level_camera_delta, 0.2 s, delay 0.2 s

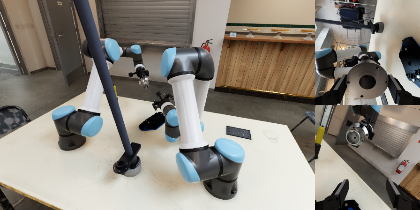R 23 486 980, -25 6 97, 84 -48 25, 70. L -92 421 1119, 24 23 -95, -5 97 22, 72. Camera 682, 0 48 88, 100 -1 0

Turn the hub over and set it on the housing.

R500500500500500500500 L572553465476499497490
